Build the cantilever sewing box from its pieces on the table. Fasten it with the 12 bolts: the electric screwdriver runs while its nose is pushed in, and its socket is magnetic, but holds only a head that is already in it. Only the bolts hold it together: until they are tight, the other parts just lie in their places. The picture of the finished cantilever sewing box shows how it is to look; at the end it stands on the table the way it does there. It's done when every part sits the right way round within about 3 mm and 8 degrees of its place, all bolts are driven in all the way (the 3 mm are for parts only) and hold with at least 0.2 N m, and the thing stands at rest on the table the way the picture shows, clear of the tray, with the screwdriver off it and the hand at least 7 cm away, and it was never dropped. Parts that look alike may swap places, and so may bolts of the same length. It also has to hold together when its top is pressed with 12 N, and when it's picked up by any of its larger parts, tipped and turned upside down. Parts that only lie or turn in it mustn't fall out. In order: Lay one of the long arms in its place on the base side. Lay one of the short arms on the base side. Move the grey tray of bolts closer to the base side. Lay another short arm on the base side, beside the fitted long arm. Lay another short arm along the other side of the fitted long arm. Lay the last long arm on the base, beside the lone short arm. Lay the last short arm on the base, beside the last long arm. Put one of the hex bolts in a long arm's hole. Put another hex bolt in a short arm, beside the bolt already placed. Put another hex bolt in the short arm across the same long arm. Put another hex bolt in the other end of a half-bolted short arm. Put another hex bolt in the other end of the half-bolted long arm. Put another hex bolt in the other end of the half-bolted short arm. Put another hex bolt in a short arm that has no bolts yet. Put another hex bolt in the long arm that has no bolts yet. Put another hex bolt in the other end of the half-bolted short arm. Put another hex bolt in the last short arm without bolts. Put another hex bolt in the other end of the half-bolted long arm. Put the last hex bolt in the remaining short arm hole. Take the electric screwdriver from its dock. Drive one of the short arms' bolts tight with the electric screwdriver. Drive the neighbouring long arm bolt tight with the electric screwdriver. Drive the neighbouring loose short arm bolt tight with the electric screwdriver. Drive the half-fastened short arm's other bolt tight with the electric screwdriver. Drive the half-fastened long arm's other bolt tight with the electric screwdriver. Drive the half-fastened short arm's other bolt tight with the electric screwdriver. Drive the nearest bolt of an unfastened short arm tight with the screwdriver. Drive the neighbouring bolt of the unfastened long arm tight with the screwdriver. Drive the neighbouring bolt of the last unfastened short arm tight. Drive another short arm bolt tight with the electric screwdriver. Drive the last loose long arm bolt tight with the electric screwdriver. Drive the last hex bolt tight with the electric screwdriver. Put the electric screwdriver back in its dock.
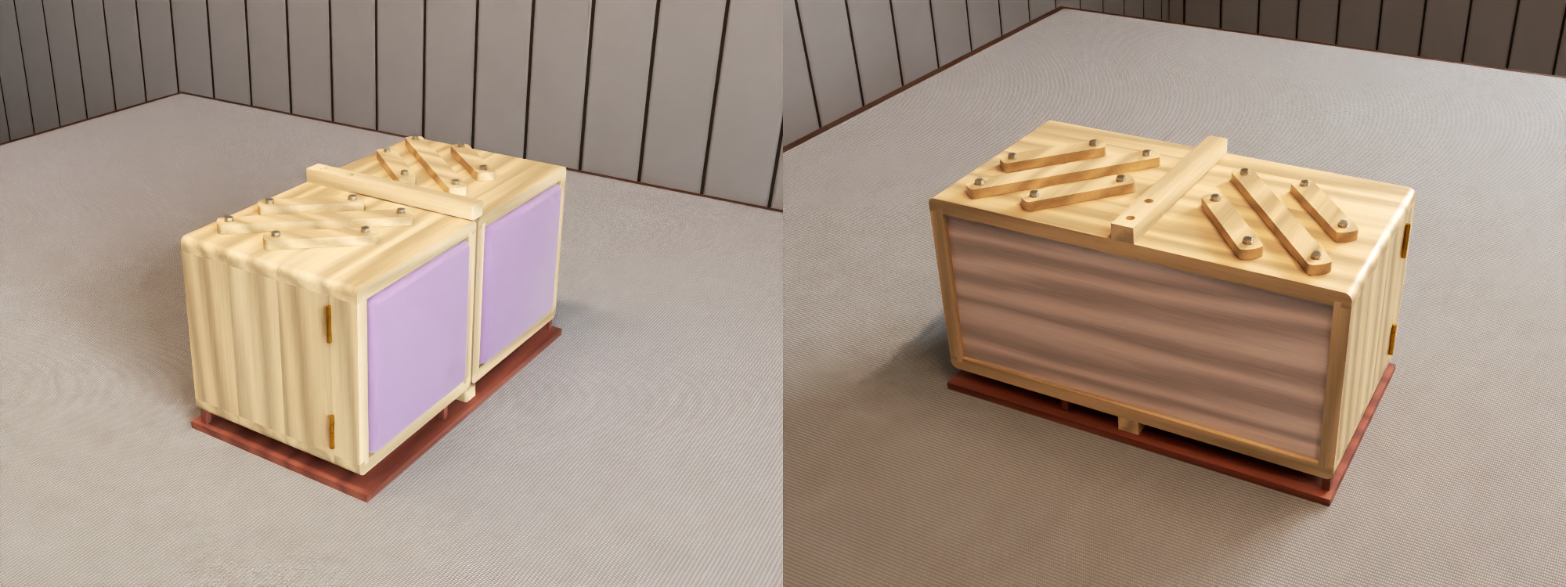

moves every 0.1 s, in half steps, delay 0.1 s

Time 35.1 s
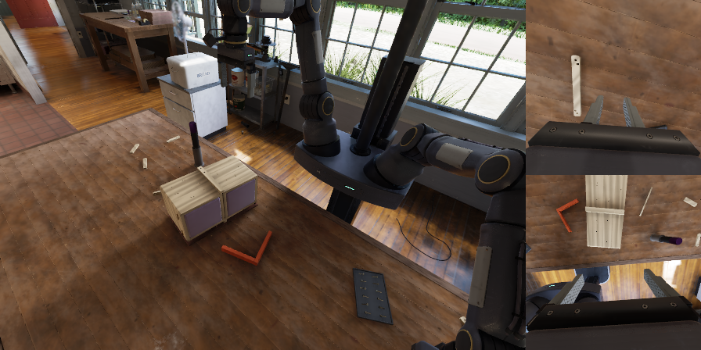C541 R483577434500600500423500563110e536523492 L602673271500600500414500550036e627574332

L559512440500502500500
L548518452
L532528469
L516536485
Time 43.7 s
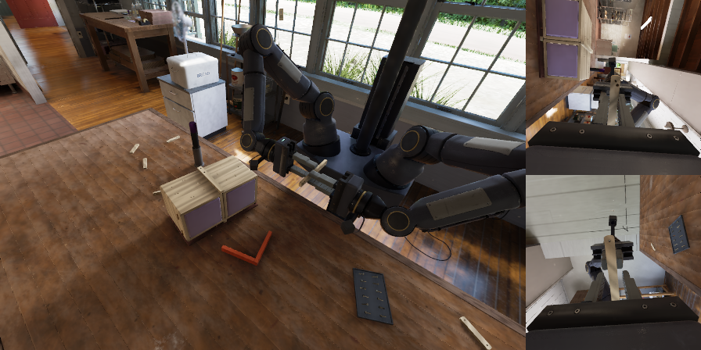C541 R544609375578499437501600500018e497547461 L539609371422501563499400500015e651567336

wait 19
L501498501500500500519
hold
hold
hold
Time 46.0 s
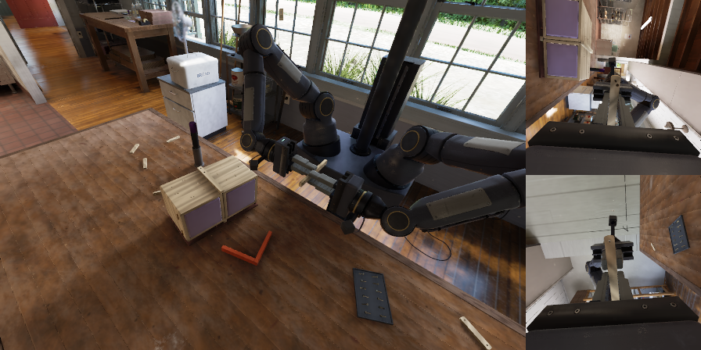C541 R544609375578499437501600500015e497547461 L539609371422501563499400500023e651567336

hold
hold
L506498498
L519498488
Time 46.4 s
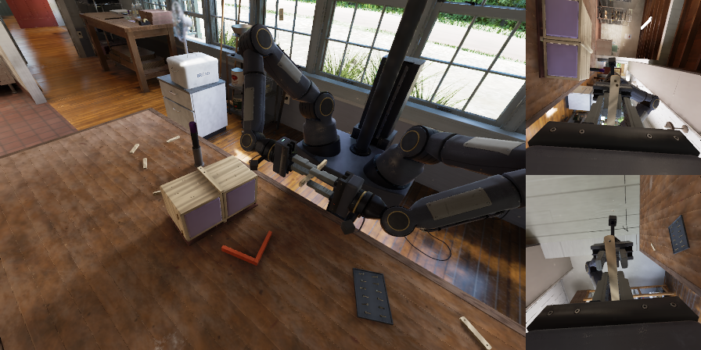C541 R543609376578499437501600500015e497547461 L539609371422501563499400500034e652567336

L536502474499500496500
L556512458498500486505
R500498503501500501500 L570526446497500476500
R493500504504500502500 L576542441497498463500
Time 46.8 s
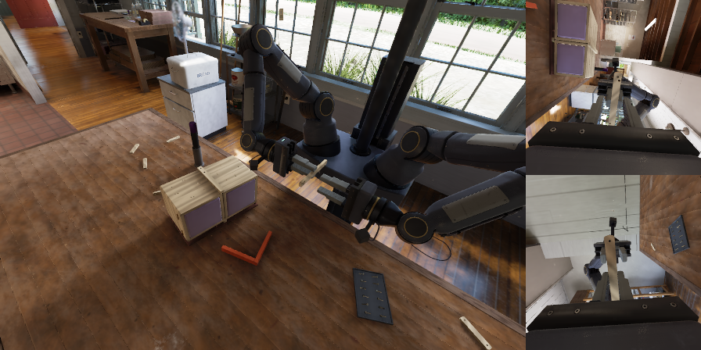C541 R543609376578499437501600500015e497547461 L548610364422506563493400501034e656563339

R478504506511500504500 L577554440496496456500
R456510507522502507500 L579558441496494453497
R433516509535502512500 L579562441493492453500
R411522514547504517500 L576564441493492453500
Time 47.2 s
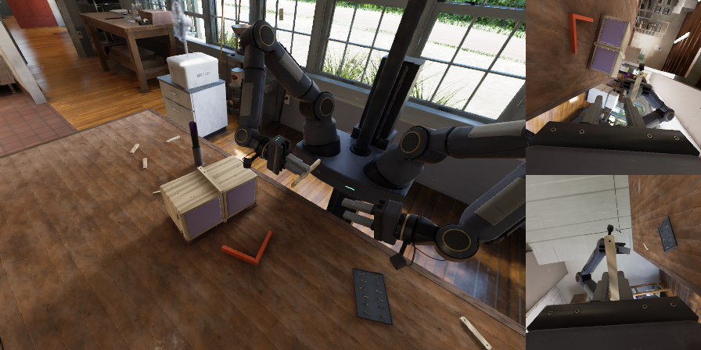C541 R535611377577513437496599515015e500543463 L566623350427534558459409503039e659551348

R397524519554508519500 L576564441493490453500
R390528520558512521500 L579564441492486451500
R388530519557514522500 L582562441490484453500
R387530517555516523500 L582560438490484453500
